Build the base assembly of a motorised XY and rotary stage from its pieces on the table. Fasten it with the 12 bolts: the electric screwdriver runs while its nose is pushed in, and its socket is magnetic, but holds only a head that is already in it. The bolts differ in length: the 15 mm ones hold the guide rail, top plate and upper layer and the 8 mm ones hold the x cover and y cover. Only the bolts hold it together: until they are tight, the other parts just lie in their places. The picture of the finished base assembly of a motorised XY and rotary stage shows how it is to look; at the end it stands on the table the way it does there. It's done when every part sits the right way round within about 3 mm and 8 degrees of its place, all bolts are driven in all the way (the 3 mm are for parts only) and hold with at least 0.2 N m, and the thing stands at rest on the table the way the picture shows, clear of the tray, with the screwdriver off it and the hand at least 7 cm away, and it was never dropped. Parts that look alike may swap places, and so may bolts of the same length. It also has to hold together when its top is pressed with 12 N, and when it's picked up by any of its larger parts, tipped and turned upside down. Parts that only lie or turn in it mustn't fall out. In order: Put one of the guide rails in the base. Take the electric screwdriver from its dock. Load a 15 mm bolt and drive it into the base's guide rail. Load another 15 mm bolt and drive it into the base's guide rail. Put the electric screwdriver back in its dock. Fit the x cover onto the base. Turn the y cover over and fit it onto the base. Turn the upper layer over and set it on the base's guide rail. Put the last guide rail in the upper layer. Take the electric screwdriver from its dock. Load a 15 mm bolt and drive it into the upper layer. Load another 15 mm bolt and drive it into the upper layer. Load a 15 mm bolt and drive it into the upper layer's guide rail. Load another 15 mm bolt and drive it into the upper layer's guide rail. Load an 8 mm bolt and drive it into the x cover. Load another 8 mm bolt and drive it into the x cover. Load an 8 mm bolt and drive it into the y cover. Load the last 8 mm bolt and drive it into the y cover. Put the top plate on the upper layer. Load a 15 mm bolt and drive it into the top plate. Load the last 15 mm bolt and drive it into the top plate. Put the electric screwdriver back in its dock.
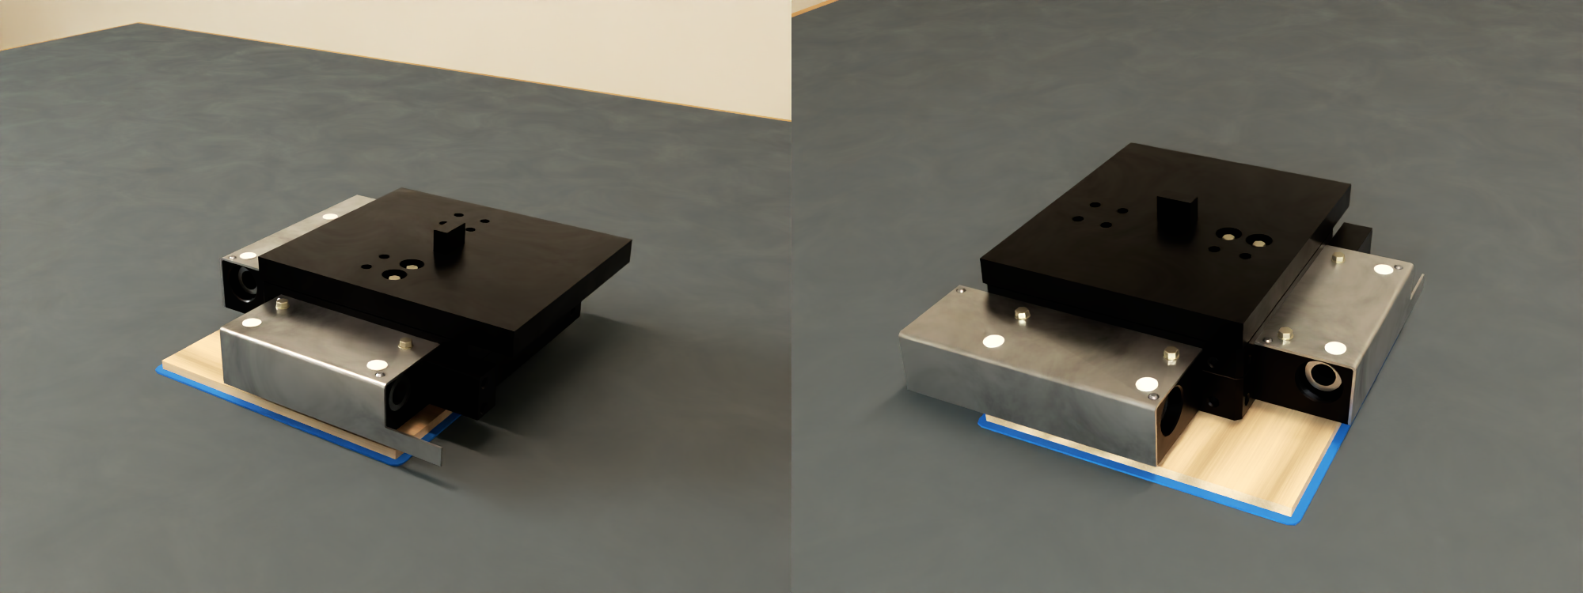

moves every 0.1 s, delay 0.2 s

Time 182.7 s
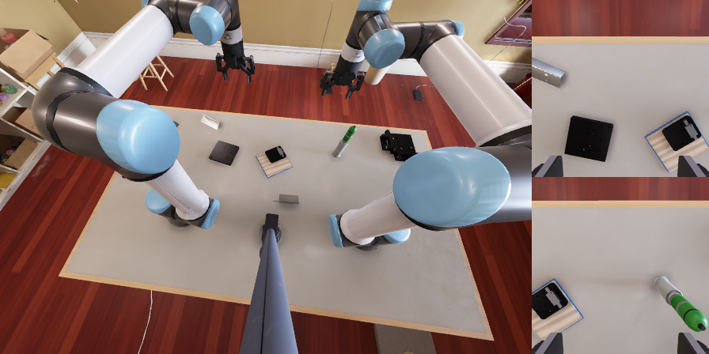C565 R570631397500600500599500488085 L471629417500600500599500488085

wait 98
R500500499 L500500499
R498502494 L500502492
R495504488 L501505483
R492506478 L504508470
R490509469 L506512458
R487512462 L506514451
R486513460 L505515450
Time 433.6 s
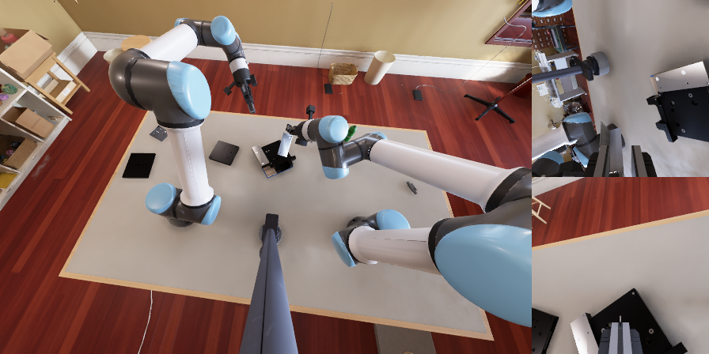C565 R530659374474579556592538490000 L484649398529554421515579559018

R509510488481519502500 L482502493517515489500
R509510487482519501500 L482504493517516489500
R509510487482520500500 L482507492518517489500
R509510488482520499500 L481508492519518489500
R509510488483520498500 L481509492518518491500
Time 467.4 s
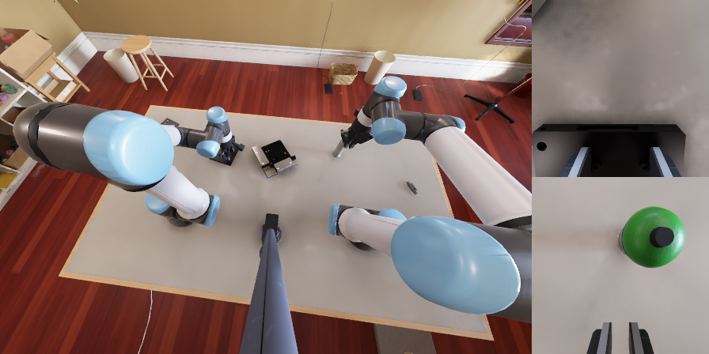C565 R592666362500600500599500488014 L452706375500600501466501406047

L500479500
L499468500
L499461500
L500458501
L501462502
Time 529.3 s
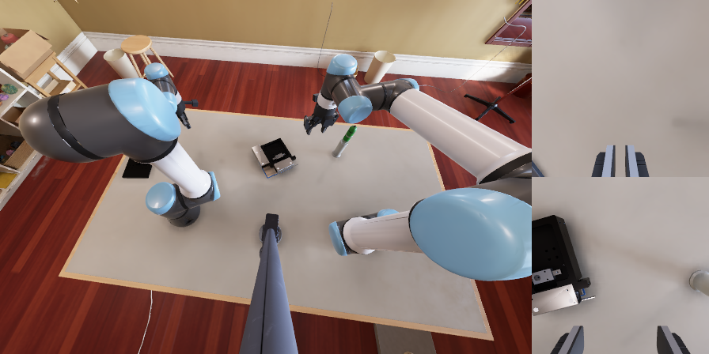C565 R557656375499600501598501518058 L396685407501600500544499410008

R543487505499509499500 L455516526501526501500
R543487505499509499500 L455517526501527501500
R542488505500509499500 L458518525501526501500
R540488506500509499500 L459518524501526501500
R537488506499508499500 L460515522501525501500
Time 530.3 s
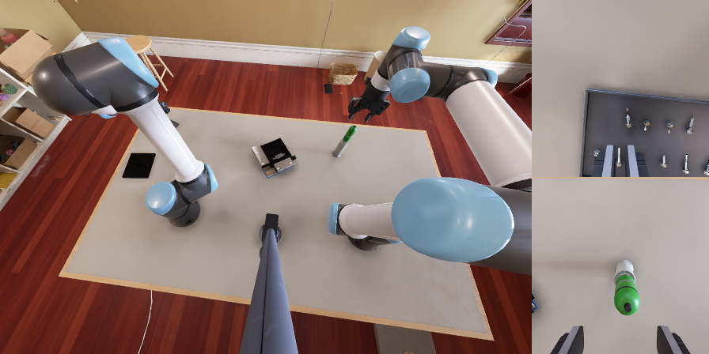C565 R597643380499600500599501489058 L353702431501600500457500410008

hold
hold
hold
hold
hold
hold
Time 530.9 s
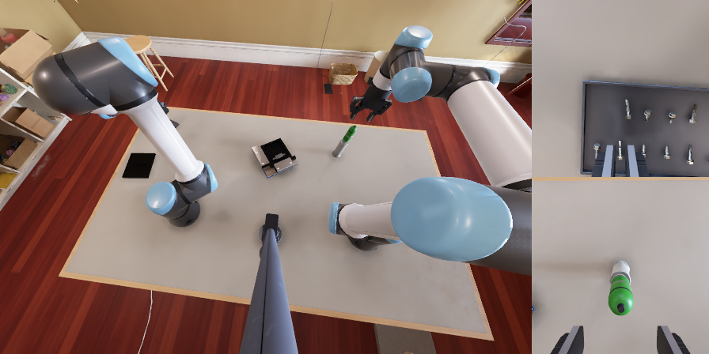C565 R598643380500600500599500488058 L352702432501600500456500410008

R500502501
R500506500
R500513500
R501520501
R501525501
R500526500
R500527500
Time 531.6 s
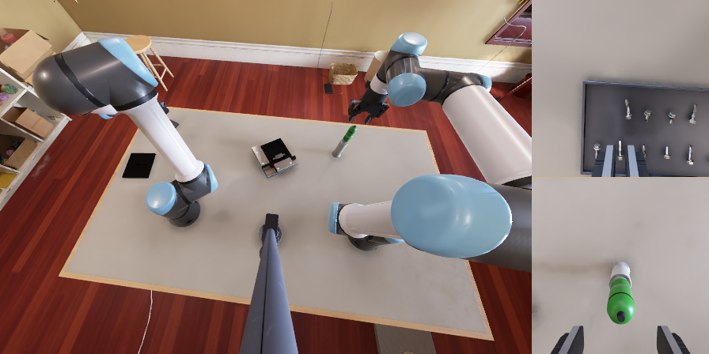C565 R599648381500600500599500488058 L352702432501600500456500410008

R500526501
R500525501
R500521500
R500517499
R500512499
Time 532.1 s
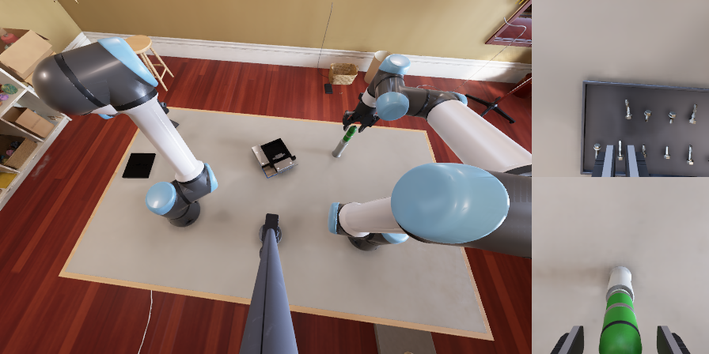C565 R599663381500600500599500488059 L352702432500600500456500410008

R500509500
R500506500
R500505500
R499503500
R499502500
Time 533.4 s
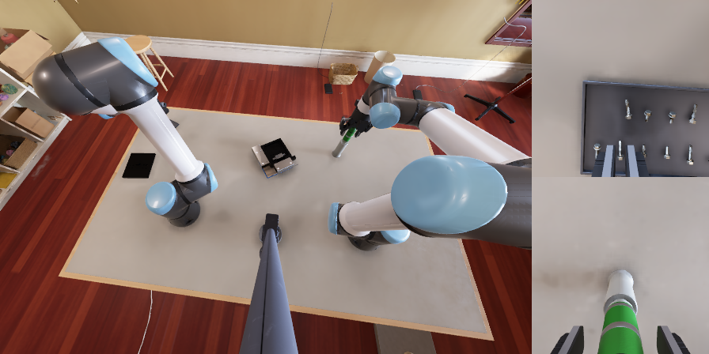C565 R598670381500600500599500488053 L352702432501600500456500410008

hold
hold
hold
R500502500499500500500
hold
hold
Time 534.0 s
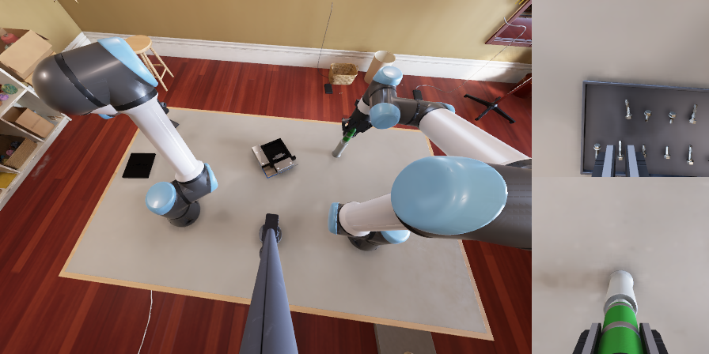C565 R598670381500600501599500488031 L352702432501600500456500410008

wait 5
R500500499
R501497500
R501491499
R501482499
R500472500
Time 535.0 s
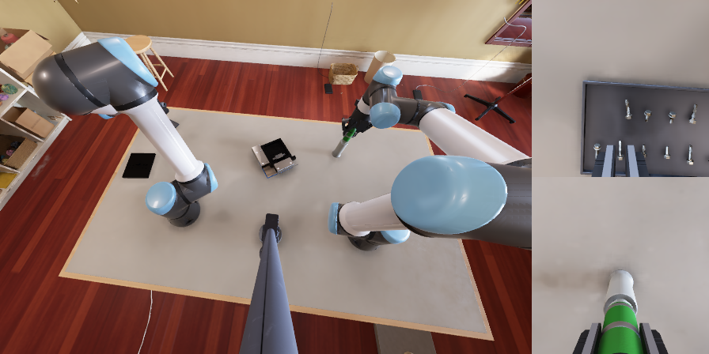C565 R599670381500600500599500488031 L352702432501600500456500410008

R499465500
R499461500
R500459500
R501459500
R501462501
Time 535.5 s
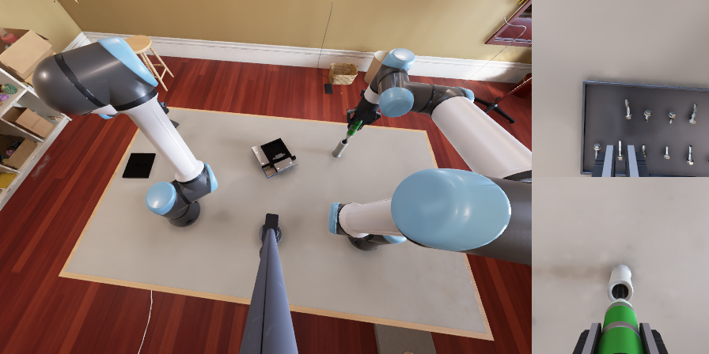C565 R598655381500600500599500488031 L352702432501600500456500410008

R500469501
R500478501
R500488501
hold
hold
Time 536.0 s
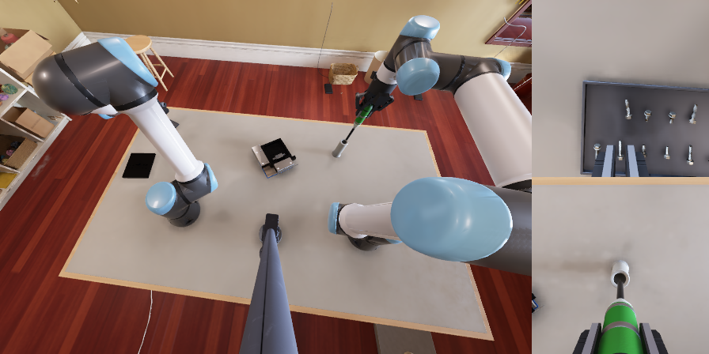C565 R599637381500600500599500488031 L352702432501600500456500410008

hold
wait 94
R496498499 L500501500500501500500
R489498498 L500504501500503500500
R477496496 L500507500500504500500
R465494494 L499511500500504500500
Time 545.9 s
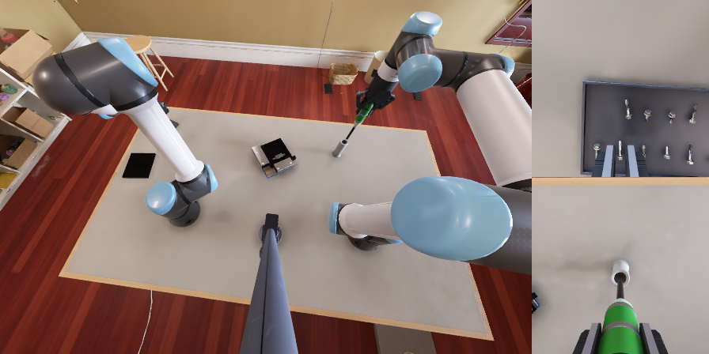C565 R598636381500600500599500488031 L352702432500600500455500411008

R456493492 L499512499500504501500
R451493491 L499511499
R450492490 L499507500
R449492490 L499506500
R450491490 L500503500
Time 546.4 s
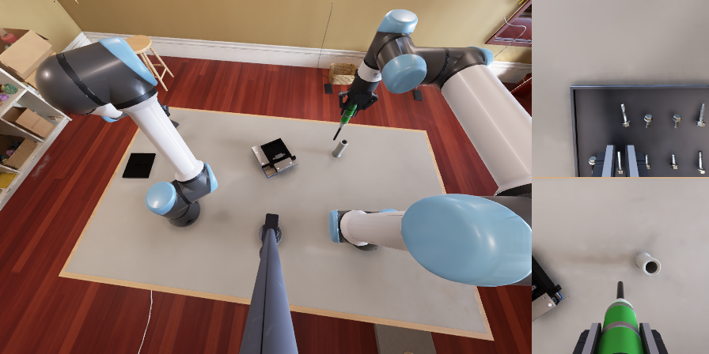C565 R579633377501600500599499488031 L352707431500600500449500414008

R450492490500500500500
R451491491
R451492492
R451494492
R450498491500500501500
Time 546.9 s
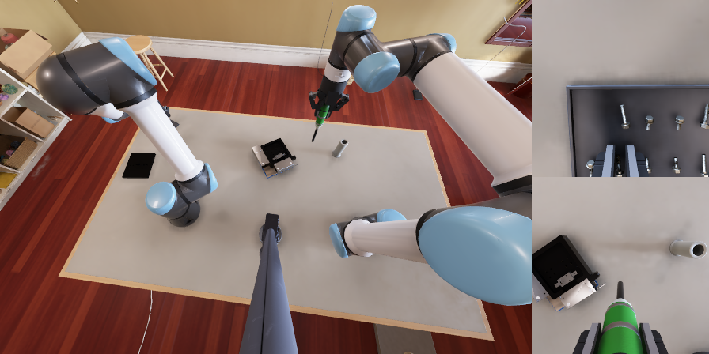C565 R551629372502600500599498488031 L351709431500600500449500414008

R451502490
R450505489501500501500
R450507489
R451506491
R450507491
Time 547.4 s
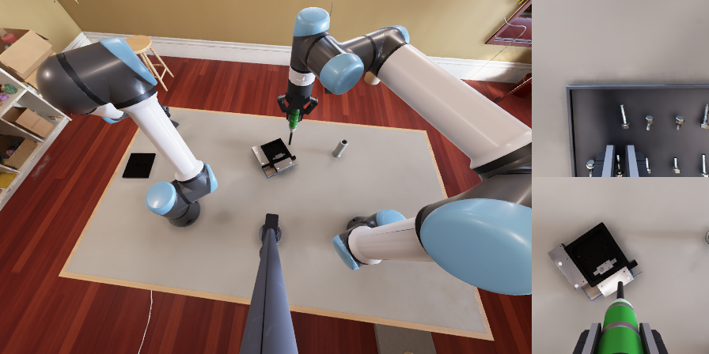C565 R524629366502600501599498488031 L351709431500600500449500414008

R449507491
R450507491
R451507490
R451507490
R453505491
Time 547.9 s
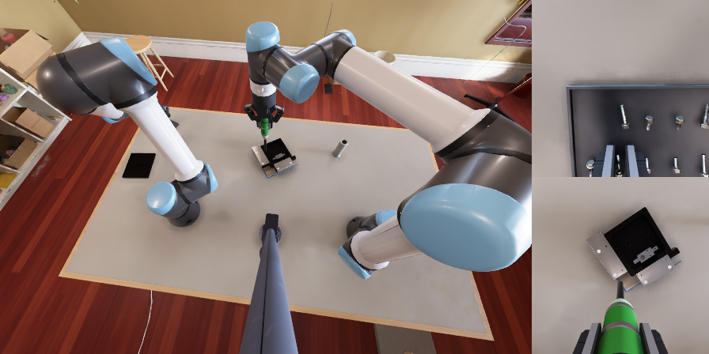C565 R497633361502600501599499488031 L351709431500600500449500414008

R461504492
R473502495501500501500
R485501497
hold
R499500500
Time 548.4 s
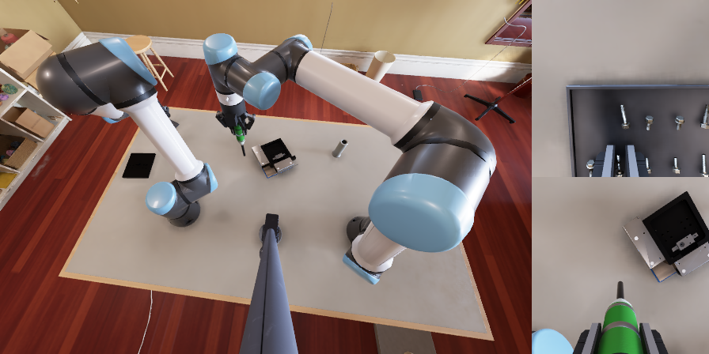C565 R474636356501600502599499488031 L351709431500600500449500414008

R500499501
hold
hold
hold
hold
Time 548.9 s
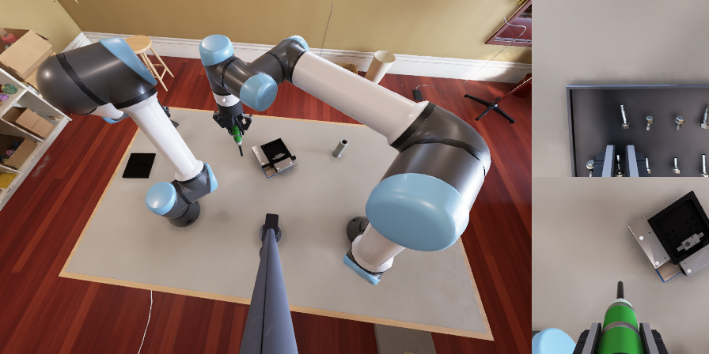C565 R473636356501600502599500488031 L351709431500600500449500414008

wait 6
L500502500500500500497
hold
hold
L500499500
hold
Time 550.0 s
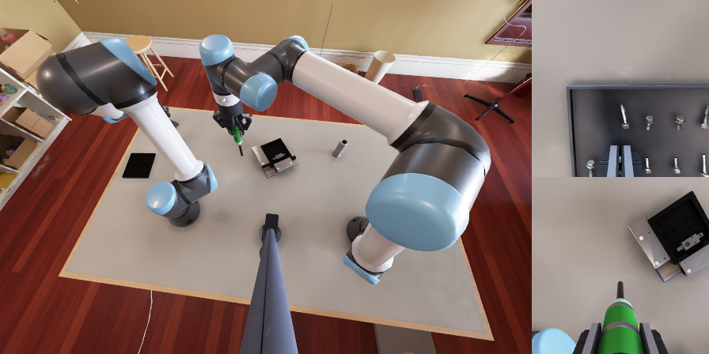C565 R473636356501600502599500488031 L351709431500600500449500414002

L500502500
hold
hold
hold
hold
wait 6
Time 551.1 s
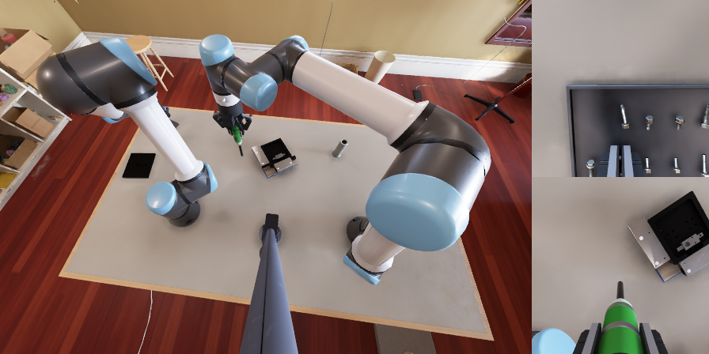C565 R473636356501600502599500488031 L351709431500600500449500414002

hold
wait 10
R500502500 L500499500
R500505500 L500496500
R500509501499500501500 L500489500
R500512501 L500482500
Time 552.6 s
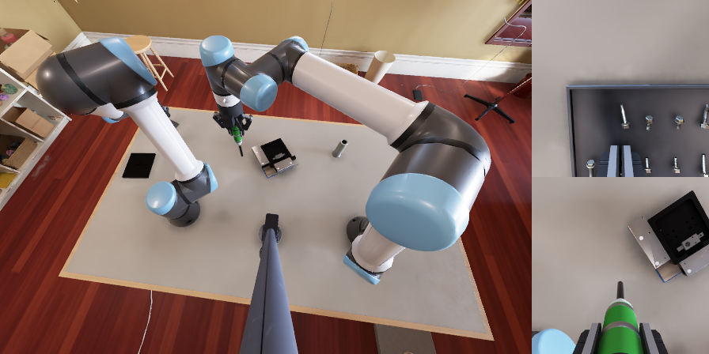C565 R473636356501600502599500488031 L351708431500600500449500414002

R500511501 L503478498499498498500
R500508501 L509477495498494497500
R501503501 L519483488496488494500
L529490481493483491500
R500499500 L537495477490479489500
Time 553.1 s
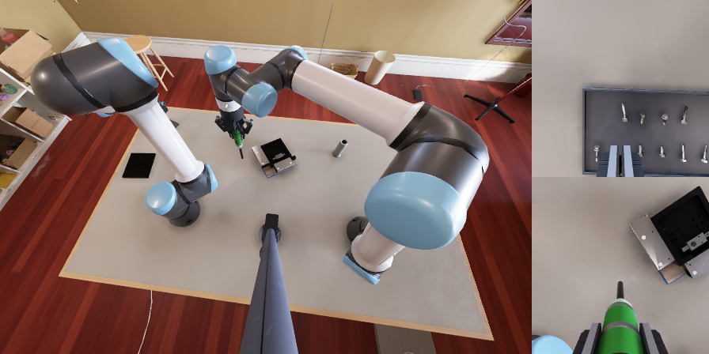C565 R473642356500600501599500488031 L354698430503600499455500411002

L540497476488476489500
L541498475486475490500
L541499475485475490500
L540499475483476491500
L539499475482476493500
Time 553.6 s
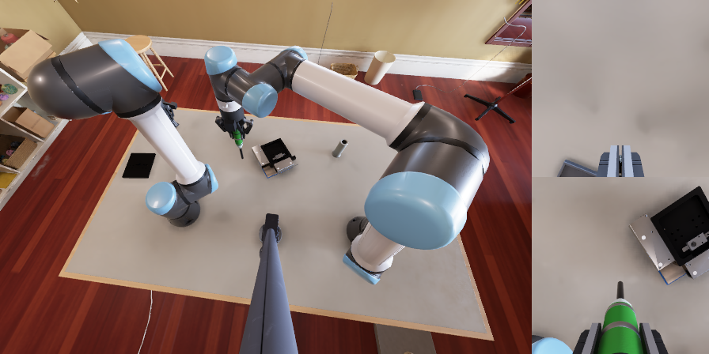C565 R473642356500600501599500488031 L375696417524596485494486401002

L540499476480476494500
L540498476479476495500
L539498476478478496500
L540497475476478497500
L540498475475478499500
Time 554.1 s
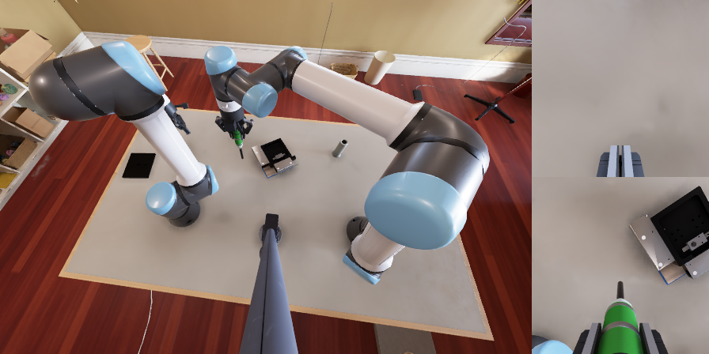C565 R473642356500600501599500488031 L396695404545584469533452418002

L540498475474479500500
L541498475473479501500
L541498475472480502500
L541498475471481503500
L540498475471482504500
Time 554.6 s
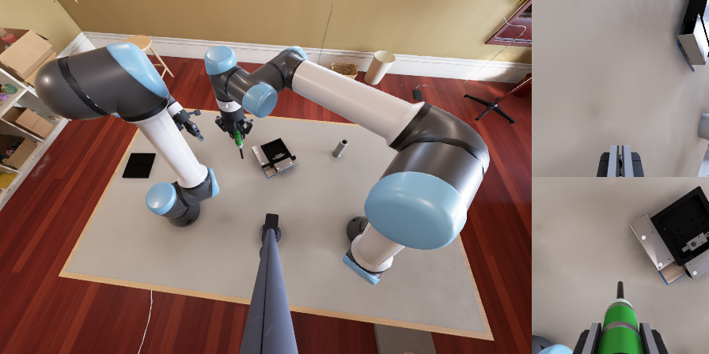C565 R473642356500600501599500488031 L418694390560566454557425467002

L540498474470483505500
L540499474468484506500
L538500476468486507500
L539499476467487508500
L539498476467487510500
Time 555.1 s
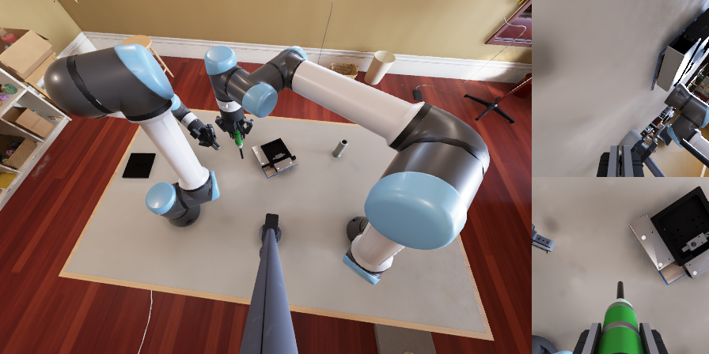C565 R473642356500600501599500488031 L440693377571544444566431530002

L540498476466488510500
L539498476467489510500
L538500477468491511500
L533499481474493509500
L524497485483495506500
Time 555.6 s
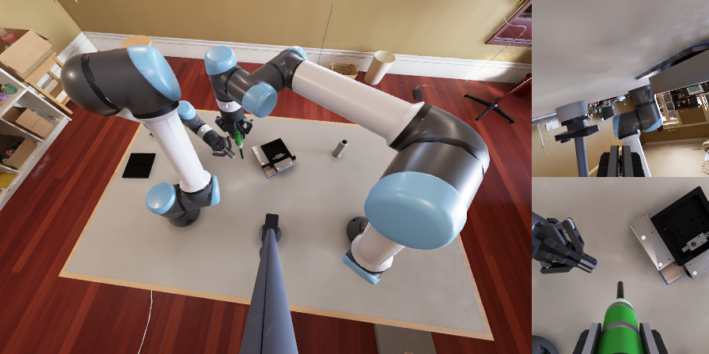C565 R473642356500600501599500488031 L461692364577521440564477574002

L515496490491497503500
L508497495
L504499498
hold
hold
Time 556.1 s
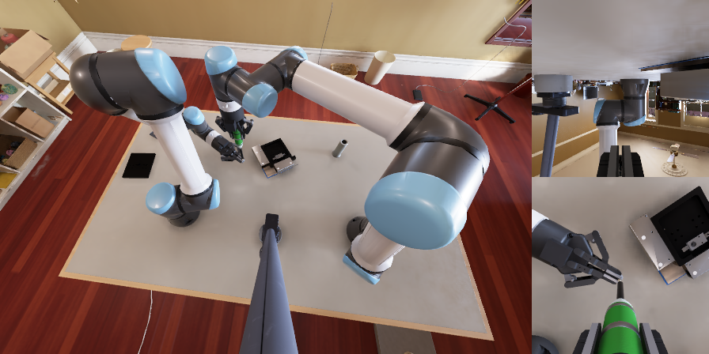C565 R473642356500600501599500488031 L471691358579514440560499580002

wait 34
R500501500
R500504501
R501507501
R501509501
R500507500 L500499500
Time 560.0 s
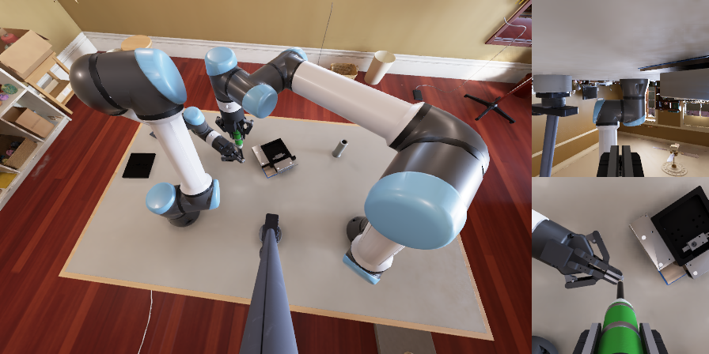C565 R473643357500600501599500488031 L471691358579514441560499580002

R500505500
R500504500
R500506500 L500500500499500500500
R500506500 L500499500
R500506500
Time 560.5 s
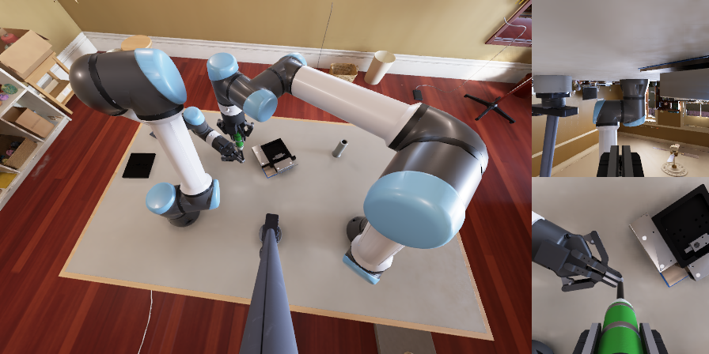C565 R473646357500600501599500488031 L471691358579514441560499580002

hold
hold
R501502500
R501501499
R501500499
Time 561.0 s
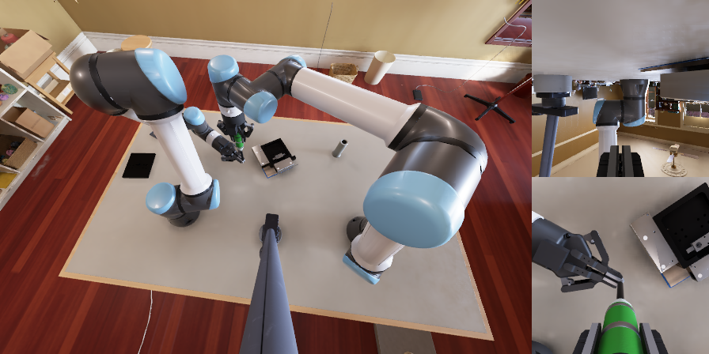C565 R473647357500600501599501488031 L471691358579514441560500580002

hold
hold
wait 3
L500500500500500499506
R501500500
R500499501 L500500500
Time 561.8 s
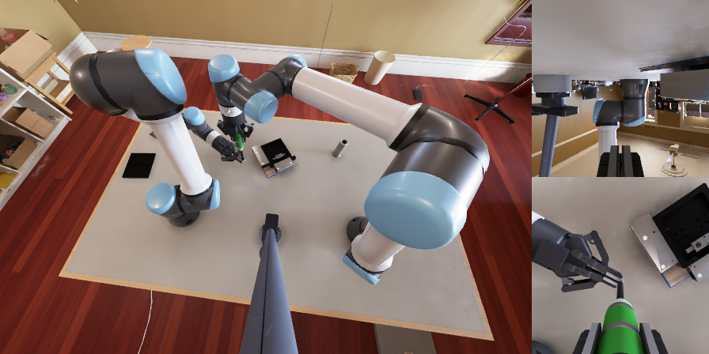C565 R473647357499600502599501488031 L471691358579514441560500580002

hold
R500498500
R500494500
R500489500
R500487500
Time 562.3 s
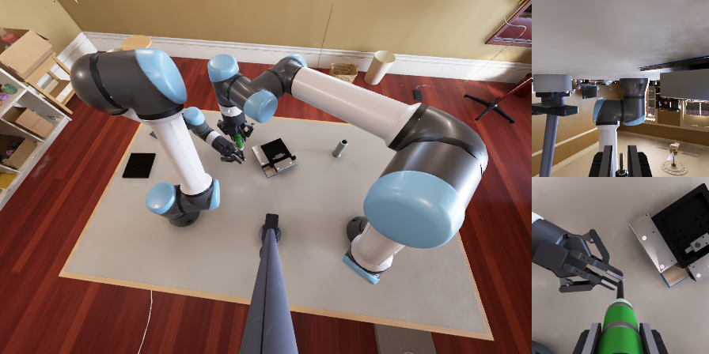C565 R474647357500600501599500488031 L471691358579513441560499580012

R500488499
R500492500
hold
hold
hold
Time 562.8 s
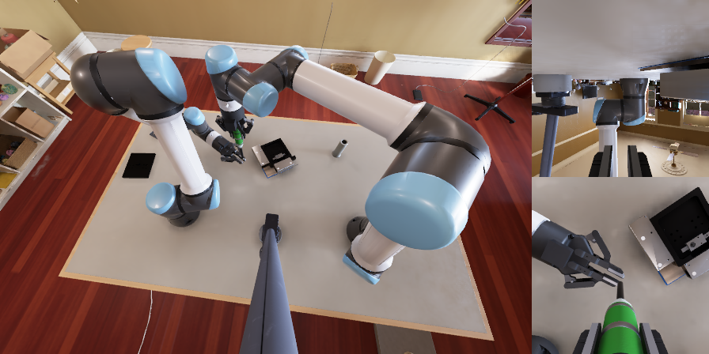C565 R474641357500600501599500488031 L471691358579513441560499580012

hold
hold
hold
hold
hold
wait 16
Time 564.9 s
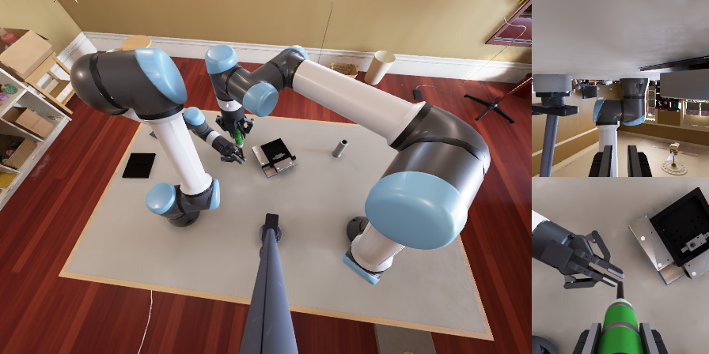C565 R474642357500600501599500488031 L471691358579513441560499580012

hold
hold
hold
hold
hold
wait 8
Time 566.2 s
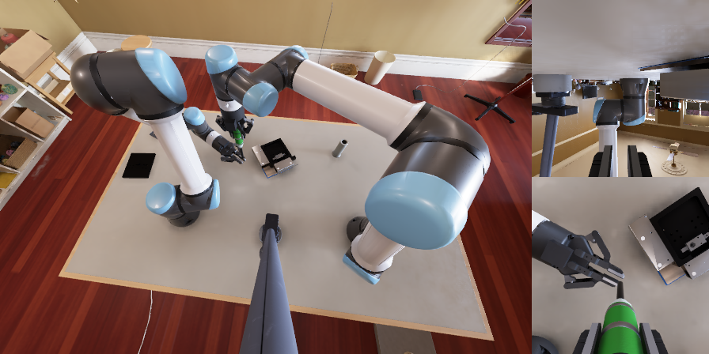C565 R474642357500600501599500488031 L471691358579513441560499580012

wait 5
R502499501
R507498506
R514496512
R524494519
R530495523
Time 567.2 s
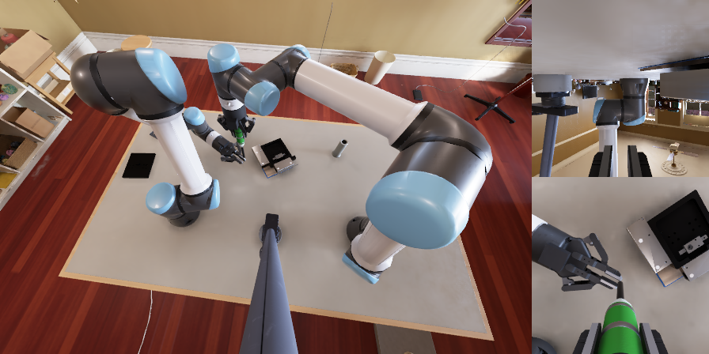C565 R476641359500600501599500488031 L471691358579513441560499580012

R532501526501500499500
R532510526 L499500501
R531518525 L495499504
R528524521 L487499509501500501497
R524526518 L475500517504500503500
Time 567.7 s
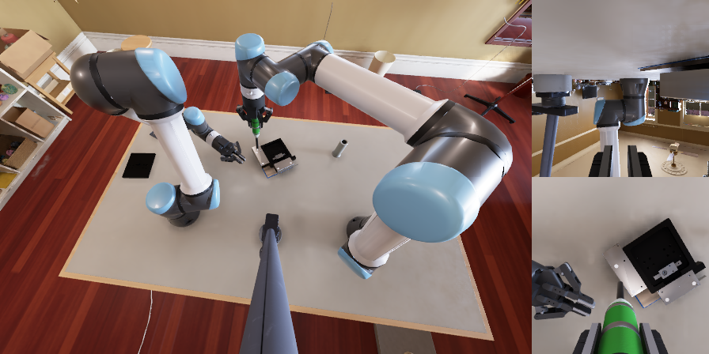C565 R492643372500600502599500488031 L471691358579513441560499580012

R517522513 L466501524507501504500
R509518507 L461501528510501506500
R504513503 L458502529511501507500
R501507500 L455504530512501508500
R500503500 L453506530512501509500
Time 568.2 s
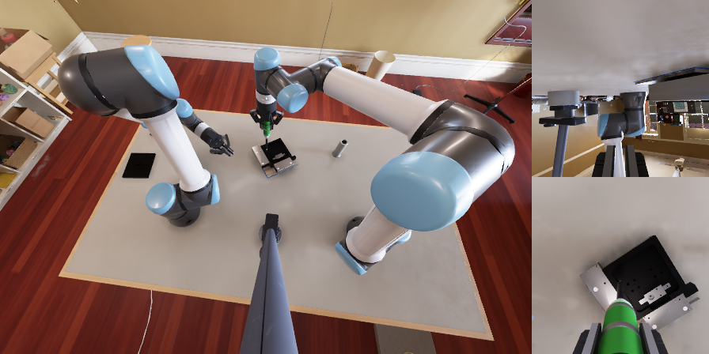C565 R502656379501600502599500488031 L454691370578526443560494580008

L455506530512501510500
R499500500 L455505531512500511500
L456505529512499512500
L456505528512499512500
L457505529512499512500
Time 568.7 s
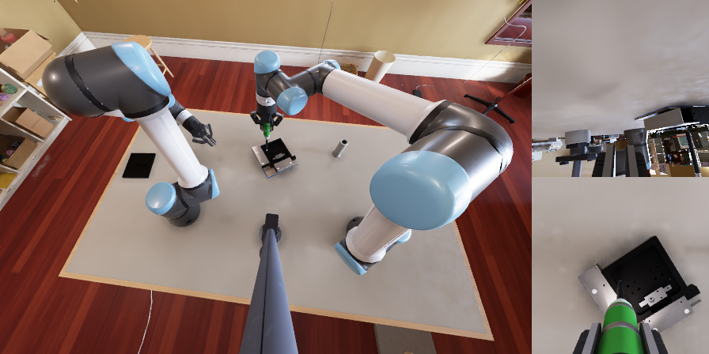C565 R502657379501600502599500488031 L429694386571551452562488578008

L456505530511498513500
L456505531511498513500
L456505531511497513500
L456506531511497514500
L456506530511496514500
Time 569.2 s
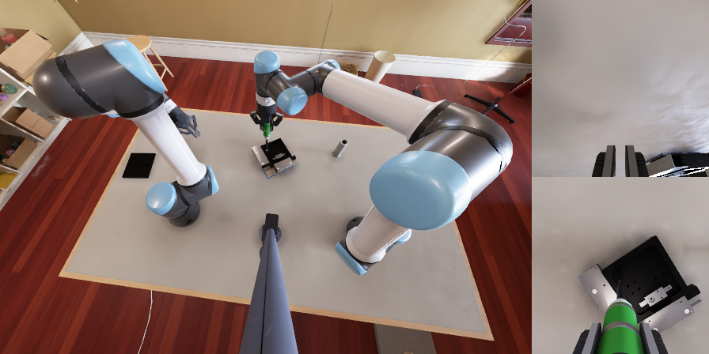C565 R501657379501600502599500488031 L405696402558574467562486577008

L455506530510495514500
L454505531510495515500
L455503532510495515500
L455503532510494515500
L456504530510493515500
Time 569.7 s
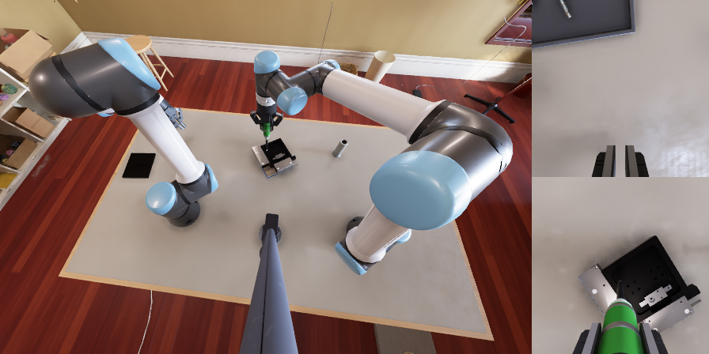C565 R502657379501600502599500488031 L381699418539591486559487580008

L457505529510493516500
L457504529510493515500
L461503526509494513500
L472503519506495510500
L483502513504496507500
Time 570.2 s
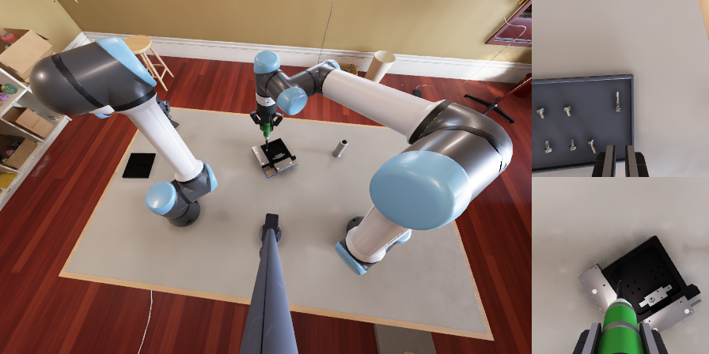C565 R502657379501600502599500488031 L357701434515599505552488584008

L493501506
hold
L500500501501500501500
hold
hold
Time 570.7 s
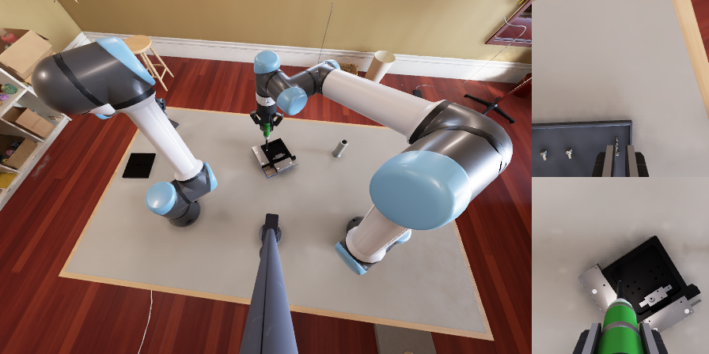C565 R501657379501600502599500488031 L350701439506599511549488586008

hold
hold
hold
hold
hold
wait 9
